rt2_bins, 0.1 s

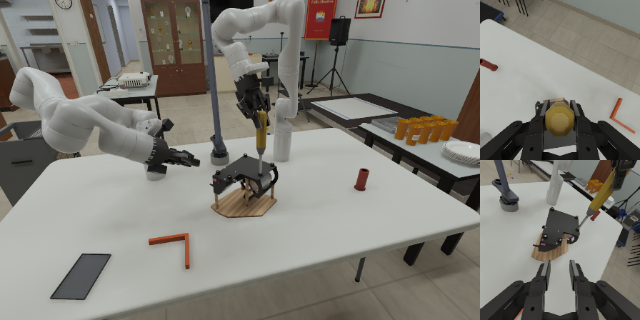R 497 -171 1054, -39 71 -59, 70 64 32, 30. L 436 74 1137, 44 26 -86, 50 -87 -1, 32. Camera 1146 -181 1410, -85 22 -49, 25 97 -1

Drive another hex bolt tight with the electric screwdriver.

0 128 128 128 128 128 128 165 128 128 127 128 128 128 189
